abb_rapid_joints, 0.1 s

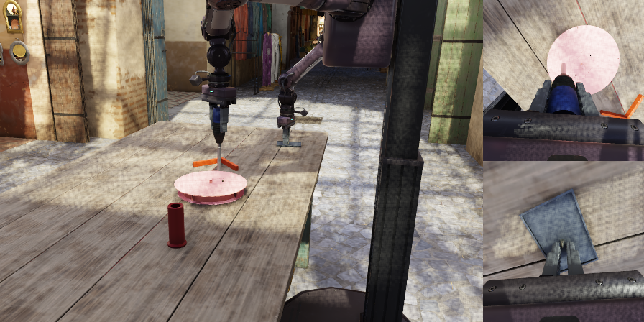R joints 26 68 -63 54 -49 2 84, 335 -592 775, 0 0 -100, 20 98 0, 10. L joints 94 39 -111 110 -72 -3 36, 423 147 997, 1 0 -100, 82 -57 0, 37. Torso joints 858. Base. Camera 35 1320 1273, 25 -92 -30, -96 -26 1
T_ROB_R: MoveAbsJ [25.6,67.5,-63.2,54.3,-49.4,2.3,83.6], vmax, fine, tool0;
T_ROB_R: g_MoveTo 9.6;
T_ROB_L: MoveAbsJ [94.3,39.1,-110.7,110.3,-71.8,-3.5,35.6], vmax, fine, tool0;
T_ROB_L: g_MoveTo 36.8;
Set_torso [858.2];
Set_base [0.0,0.0,0.0];

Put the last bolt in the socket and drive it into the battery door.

T_ROB_R: MoveAbsJ [25.8,67.2,-63.3,53.8,-49.6,2.5,83.3], vmax, fine, tool0;
T_ROB_R: g_MoveTo 6.6;
T_ROB_L: MoveAbsJ [94.4,39.1,-110.6,110.4,-71.9,-3.4,35.6], vmax, fine, tool0;
T_ROB_L: g_MoveTo 0.1;
Set_base [0.0,-0.1,0.0];
